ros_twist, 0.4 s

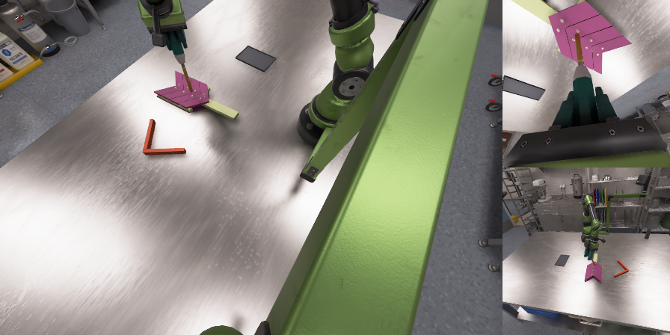R 495 89 937, 28 -28 -92, 71 71 0, 35. Camera 11 450 1282, 21 -34 -92, -85 -52 0

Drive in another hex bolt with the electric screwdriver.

twist: {linear: {x: -0.056, y: 0.025, z: 0.028}, angular: {x: -0.42, y: -0.43, z: 0.01}}
gripper: {position: 0.001}
